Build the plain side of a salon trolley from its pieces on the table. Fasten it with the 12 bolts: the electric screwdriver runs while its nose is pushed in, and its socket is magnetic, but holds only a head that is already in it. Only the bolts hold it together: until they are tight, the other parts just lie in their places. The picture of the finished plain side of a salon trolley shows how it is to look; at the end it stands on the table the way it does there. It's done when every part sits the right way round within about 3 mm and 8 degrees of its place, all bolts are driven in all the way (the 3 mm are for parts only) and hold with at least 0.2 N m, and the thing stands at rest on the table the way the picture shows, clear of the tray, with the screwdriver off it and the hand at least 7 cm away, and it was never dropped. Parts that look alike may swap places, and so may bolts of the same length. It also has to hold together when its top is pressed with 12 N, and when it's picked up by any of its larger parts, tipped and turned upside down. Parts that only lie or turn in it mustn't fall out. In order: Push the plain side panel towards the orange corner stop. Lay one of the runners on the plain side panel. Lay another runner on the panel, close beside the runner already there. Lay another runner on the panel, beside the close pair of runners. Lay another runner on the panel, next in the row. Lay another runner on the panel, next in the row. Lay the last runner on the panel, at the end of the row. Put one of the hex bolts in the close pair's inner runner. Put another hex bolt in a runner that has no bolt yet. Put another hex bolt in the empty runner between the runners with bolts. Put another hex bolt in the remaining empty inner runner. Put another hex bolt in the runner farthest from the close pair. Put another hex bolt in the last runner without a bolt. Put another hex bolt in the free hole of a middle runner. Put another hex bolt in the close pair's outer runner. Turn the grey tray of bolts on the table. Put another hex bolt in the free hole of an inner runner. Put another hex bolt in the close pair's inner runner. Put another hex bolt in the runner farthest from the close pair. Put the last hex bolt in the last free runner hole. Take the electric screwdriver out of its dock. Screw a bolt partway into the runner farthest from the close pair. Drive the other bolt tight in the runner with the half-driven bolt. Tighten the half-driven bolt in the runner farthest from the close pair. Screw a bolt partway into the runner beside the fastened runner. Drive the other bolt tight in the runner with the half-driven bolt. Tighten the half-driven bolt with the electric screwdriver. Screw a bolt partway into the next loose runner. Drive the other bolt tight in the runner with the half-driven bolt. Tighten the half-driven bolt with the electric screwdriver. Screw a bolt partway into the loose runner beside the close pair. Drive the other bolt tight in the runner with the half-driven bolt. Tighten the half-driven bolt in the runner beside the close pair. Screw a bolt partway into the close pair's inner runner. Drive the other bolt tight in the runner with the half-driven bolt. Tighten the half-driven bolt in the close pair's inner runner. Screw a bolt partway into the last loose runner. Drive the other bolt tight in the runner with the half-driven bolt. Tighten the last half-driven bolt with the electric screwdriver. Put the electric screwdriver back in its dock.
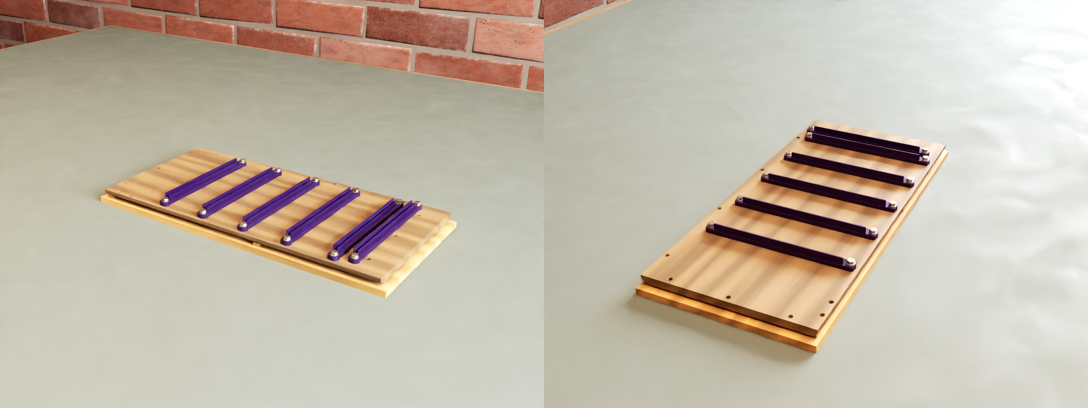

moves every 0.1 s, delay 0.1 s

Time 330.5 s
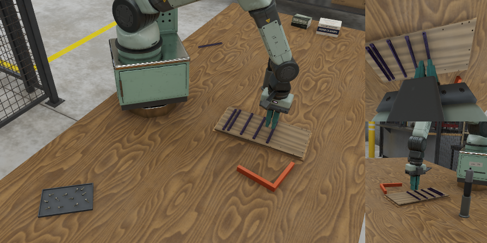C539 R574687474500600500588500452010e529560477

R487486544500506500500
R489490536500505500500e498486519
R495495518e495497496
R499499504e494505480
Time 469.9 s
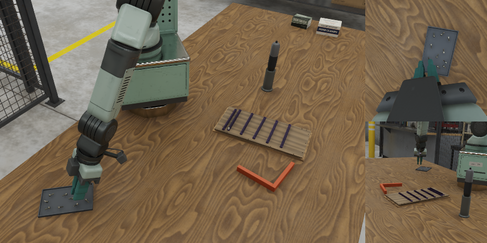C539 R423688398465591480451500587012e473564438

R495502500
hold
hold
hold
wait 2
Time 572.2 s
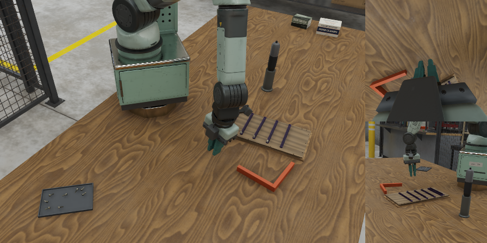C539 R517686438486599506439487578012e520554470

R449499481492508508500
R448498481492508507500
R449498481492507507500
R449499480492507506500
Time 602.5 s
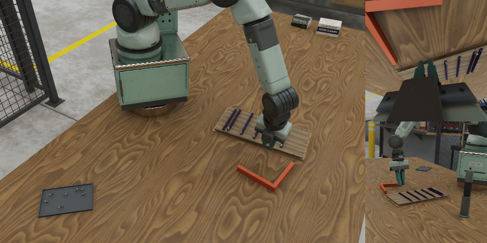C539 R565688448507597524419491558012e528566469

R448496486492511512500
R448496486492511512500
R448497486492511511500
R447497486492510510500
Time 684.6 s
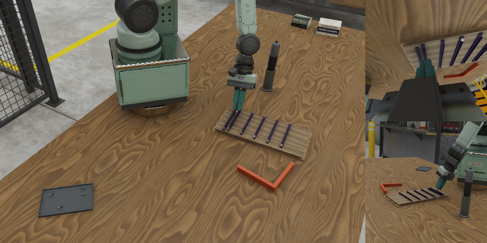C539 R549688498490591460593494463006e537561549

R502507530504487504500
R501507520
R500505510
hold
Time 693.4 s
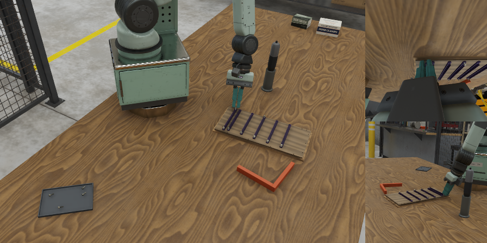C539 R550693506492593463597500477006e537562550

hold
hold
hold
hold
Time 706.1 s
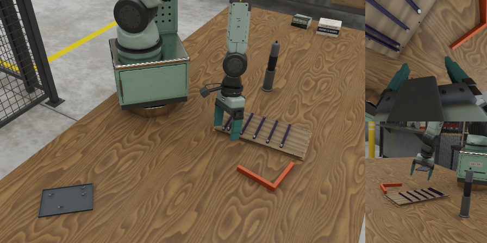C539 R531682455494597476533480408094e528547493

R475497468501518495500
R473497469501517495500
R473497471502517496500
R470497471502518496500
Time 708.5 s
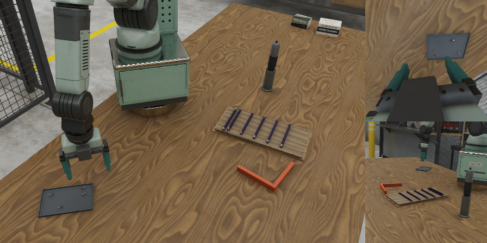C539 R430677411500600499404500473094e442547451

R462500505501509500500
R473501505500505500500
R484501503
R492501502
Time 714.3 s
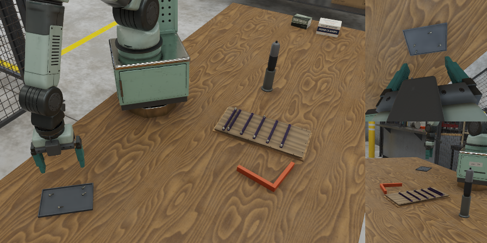C539 R414674414500600500403500475094e429547456

R497496500500483500460
R496498500500483500460
R496499500500482500460
R495500501500482500460
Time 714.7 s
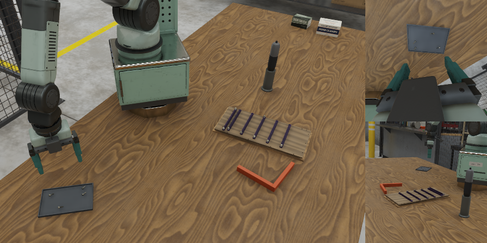C539 R412672414500600500412500452079e426546458

R496501500500482500460
R496502500500482500460
R496503500500482500467
R495503501500483500500
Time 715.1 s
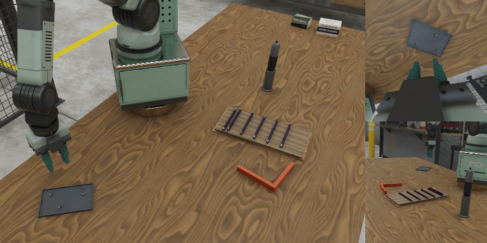C539 R411673414500600500426500432028e423547459

R496503500500483500500
R495504500500483500500
R496504500500482500500
R495505501500482500500
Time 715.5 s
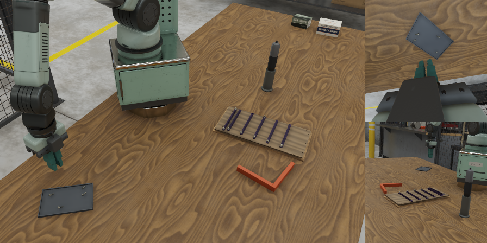C539 R409674414500600500446500416009e419549460

R496505500500483500500
R496505501500483500500
R496505500500483500500
R495506500500482500500
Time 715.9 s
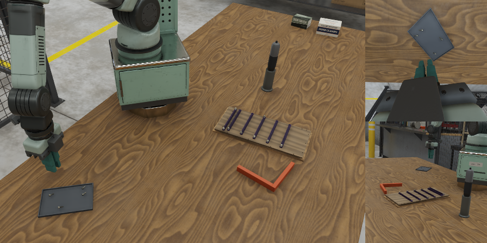C539 R407676414500600501470500405009e415551461

R495506500500482500500
R496506501500482500500
R496506501500483500500
R497506500500485500500
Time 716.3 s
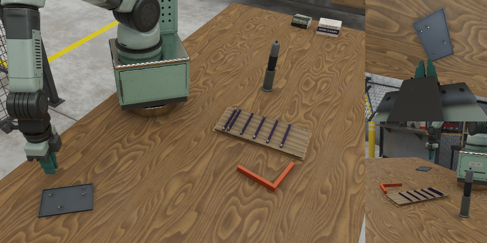C539 R405679415500600501497501400009e411554461

R497506500500488500500
R497506500499493500500
R498506500499496500500
hold
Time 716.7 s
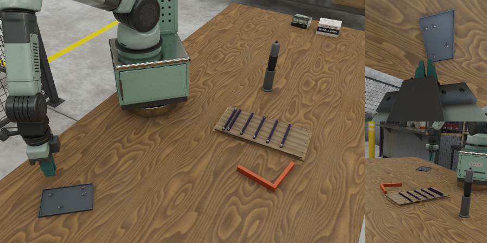C539 R403682415500600500515500401009e408557462

hold
hold
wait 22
R501501500
R503503500
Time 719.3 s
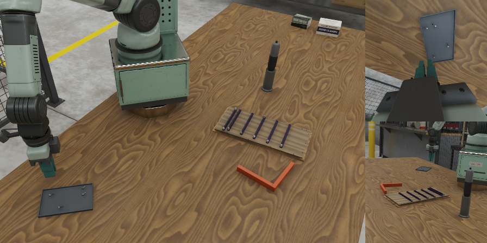C539 R403682415500600500516500401009e408557462

R507506501
R512511501
R514516502
R515520502
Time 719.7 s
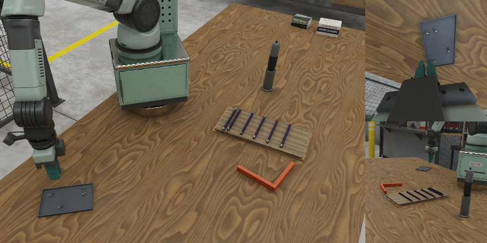C539 R407686415500600500516500401009e410558459

R512522501
R507522500
R503519500
R501512500
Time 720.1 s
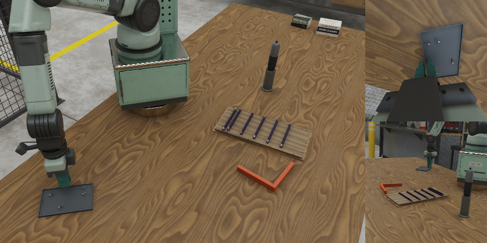C539 R411696415500600500516500401009e412565453

R500507501
R500503501
hold
hold
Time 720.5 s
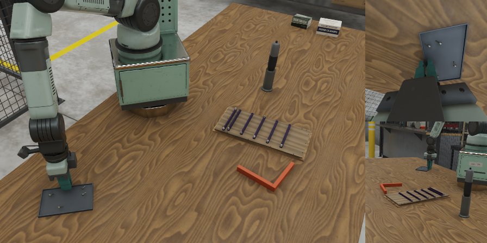C539 R412698415500600500516500401009e412566452

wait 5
R500501499
hold
R500502500
hold
R500501500
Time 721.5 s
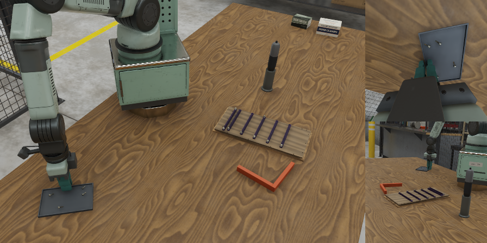C539 R411699415500600500516500401009e412567451

R500501500
hold
hold
hold
R500501500
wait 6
R500500500
hold
R500500500500500500491
hold
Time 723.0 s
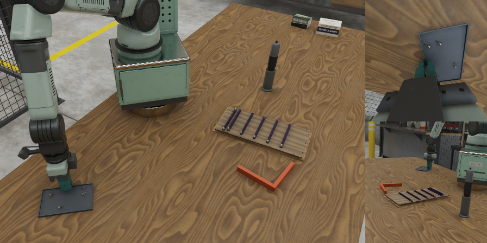C539 R411699415500600500516500401009e412567451

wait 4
R500500499500500500500
hold
hold
hold
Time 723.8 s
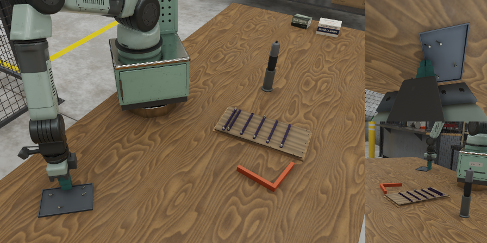C539 R411699416500600500516500401003e412567451

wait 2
R501500499500501500500
R501500500500502500500
R502500500500504500500
R503500500500507500500
R504500500500510500500
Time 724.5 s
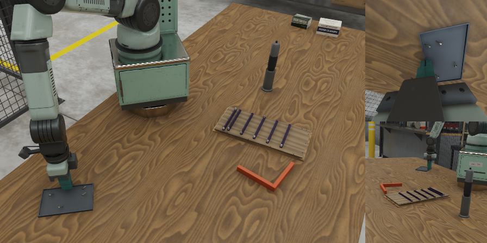C539 R412699415500600500514500401003e413567451

R505500501500513500500
R506500501500516500500
R506500501500517500500
R506500500500517500500
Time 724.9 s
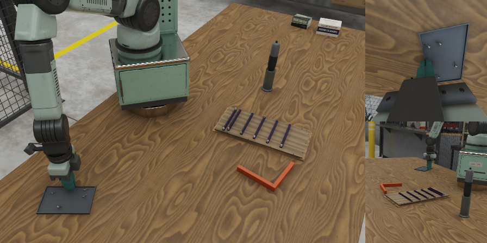C539 R414699416500600500495500400003e416566450

R506500499500516500500
R506500499500516500500
R506500499500516500500
R506500499500516500500
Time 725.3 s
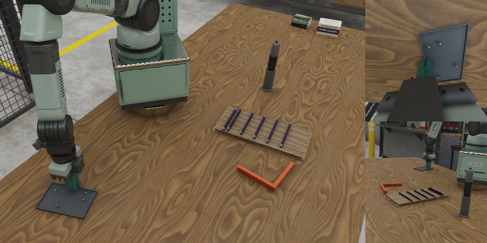C539 R417699415500600500470500405003e421565447

R506500498500516500500
R506500498500517500500
R505500497500518500500
R506500497500518500500
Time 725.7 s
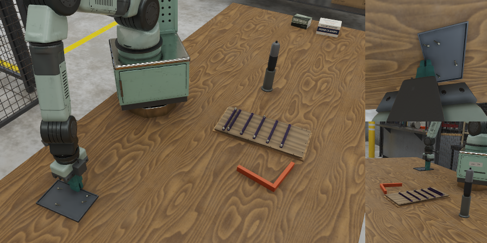C539 R420699414500600500449500414003e424565446

R506500497501518500500
R505500497501515500500
R503500497500514501500
R502500497500513501500
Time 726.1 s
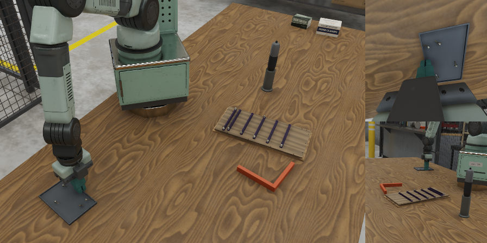C539 R422699413500600500433501426003e427565444

R503500497500510500500
R502500498500507500500
R501500498500506500500
hold
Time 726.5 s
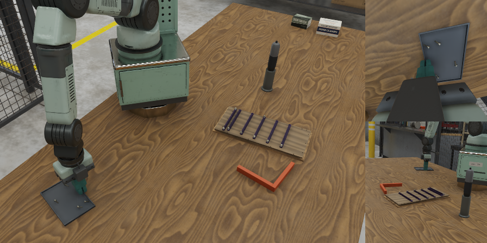C539 R423699412500600500425500434003e429565443

R500500499500503500500
R500500500
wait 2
Re498500501
hold
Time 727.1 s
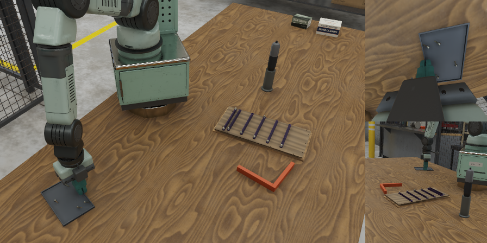C539 R423699412500600500423500436003e429565443

R500500500500501500514
R500500500500501500506
hold
hold
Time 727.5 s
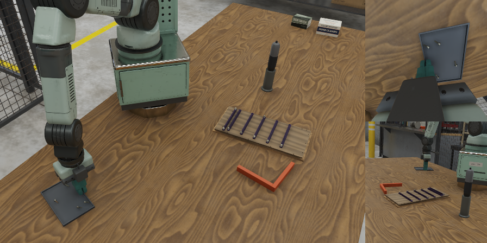C539 R423699412500600500423500436007e428565443

hold
hold
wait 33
R500499500
R500494500
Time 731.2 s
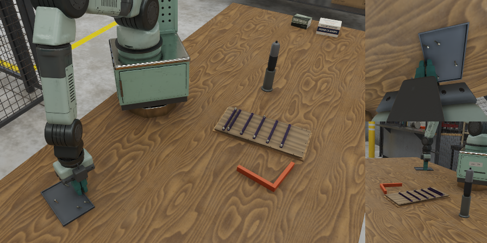C539 R423699412500600500423500436008e428565443

R500488500500499500500
R498484499500495500500
R497483498500490500500
R496485497500486500500
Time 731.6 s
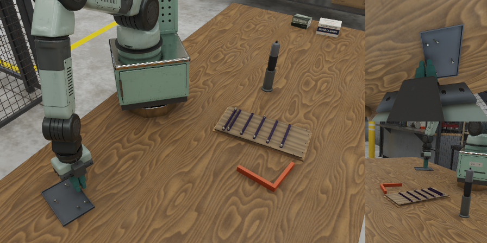C539 R422693412500600500426500433008e428562445

R494487496500483500540
R494489496500482500540
R494490496500482500540
R494491495500482500540
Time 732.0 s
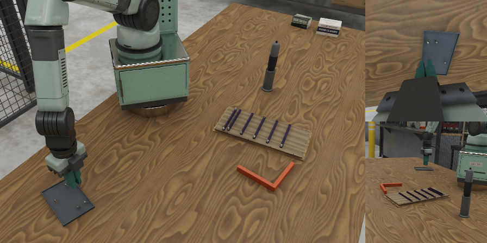C539 R420688410500600500445500416015e425558449

R493492495500482500540
R493493496500482500540
R493493496500482500540
R493493495500482500529
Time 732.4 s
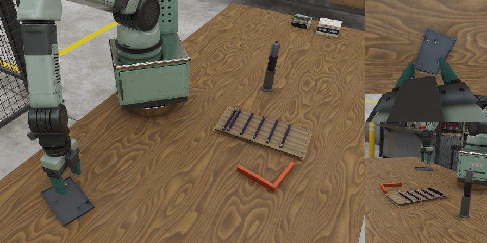C539 R417685408500600500470500405072e421557452

R493494495500482500500
R494494496500482500500
R493494495500482500500
R493495496500483500500
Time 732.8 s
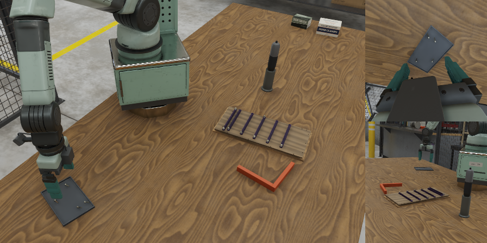C539 R413681406500600500500500400094e415558455

R494495495500482500500
R493495495500482500500
R493495495500482500500
R493496496500482500500
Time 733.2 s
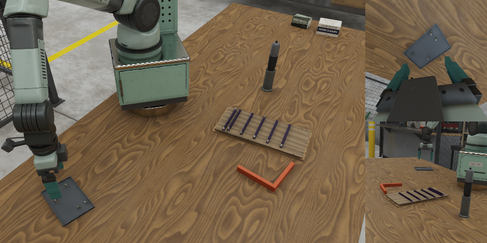C539 R411679404500600500524501403094e413559457

R493496496500482500500
R493496495500482500500
R493496495500483500500
R494497496500485500500
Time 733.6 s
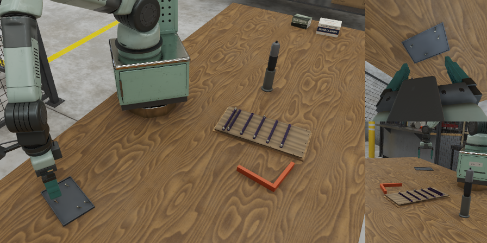C539 R408678402500600500549501413094e409560459

R496499497500487500500
R496501497500491500500
R497501498500495500500
R498500499
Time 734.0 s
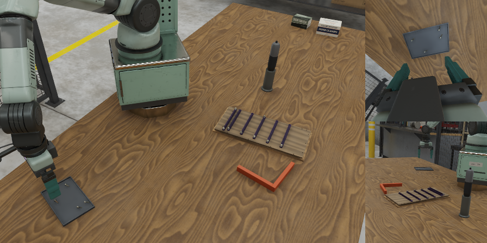C539 R406677401500600501563501422094e406562459

hold
hold
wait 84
R500499500
R501496500500501499500
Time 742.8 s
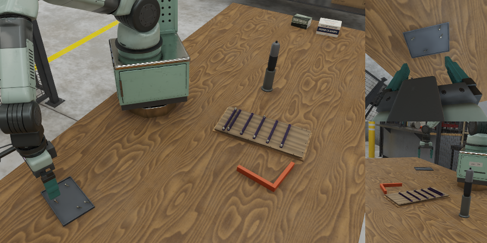C539 R406677401499600501563501423094e406562459

R504493500500503498500
R508494500500506496500
R512496500501510493500
R515500501502513491500
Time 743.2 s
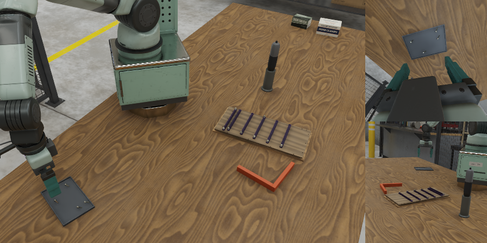C539 R408675401504600500558498419094e406561461

R517503501502514491460
R519506500503514491460
R520508500503514490460
R520510500504514490500
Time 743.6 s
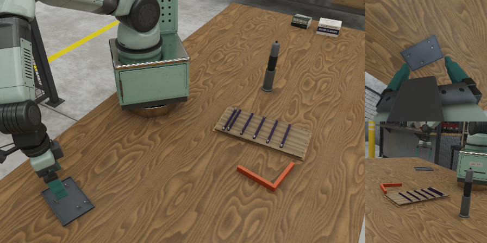C539 R416677401518598502540495408087e403564461

R520511501504514490460
R521513501505514490460
R519514501505513491460
R517515500505511492462
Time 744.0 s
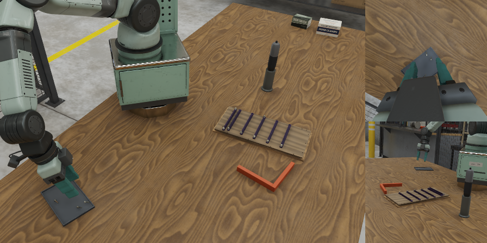C539 R424682401532595503519497402043e401570459

R514515500504509493500
R509513500502505496500
R504510500
R502506500500501500500
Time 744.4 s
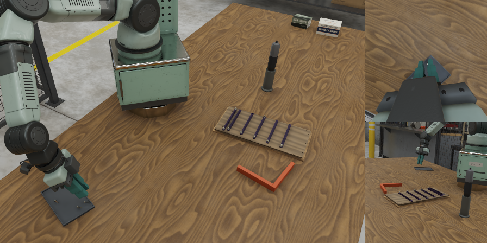C539 R430688401540592503508500400012e399578457

hold
hold
hold
Re504497497
hold
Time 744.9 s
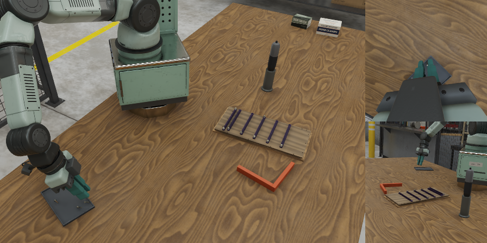C539 R430689401540592503507500400012e400577457

hold
hold
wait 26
R500500500500500499500
R500501500501500497500
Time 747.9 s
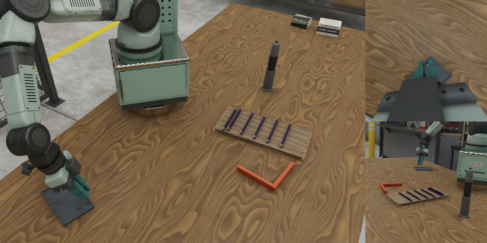C539 R430689401540592503507500400012e400577457

R500501500502500493500
R501502500504501489500
R501503500505501486500
R500503500505501484500
